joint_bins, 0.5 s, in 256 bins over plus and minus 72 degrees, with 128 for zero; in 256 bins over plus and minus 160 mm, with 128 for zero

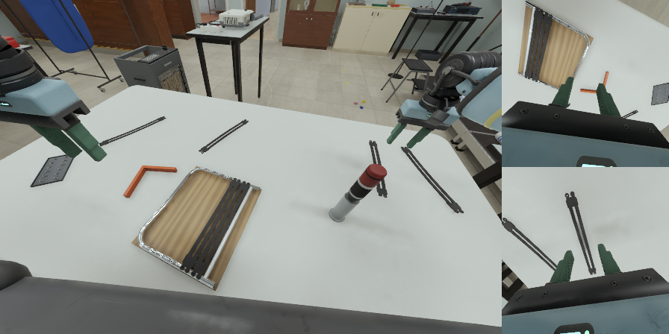R joints 123 42 -91 52 -89 92 -154, 647 -432 151, 0 0 -100, 28 96 0, 46. L joints 148 69 -93 120 111 -105 48, 399 329 287, 0 0 -100, 10 100 0, 44. Torso joints 365. Base. Head 5 50. Camera 206 6 503, 64 6 -76, 8 -100 0

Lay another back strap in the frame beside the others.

128 128 128 128 128 128 128 107 128 128 128 128 128 128 128 102 128 127 98 132 128 128
